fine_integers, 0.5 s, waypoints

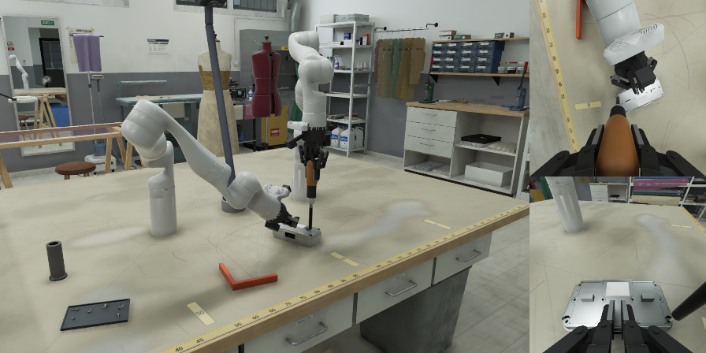R 399 -19 73, -25 78 -57, 95 30 0, 8. L 463 12 257, 2 -2 -100, -99 14 -2, 36. Camera 1424 -866 599, -78 56 -27, 58 81 0
39889,-1946,7252,-13442,-18341,-7003,799,46266,1216,25693,20588,-23722,367,3603

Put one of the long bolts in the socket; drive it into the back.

39868,-1962,7253,-13439,-18343,-7001,900,46254,1235,25387,20589,-23720,342,1972
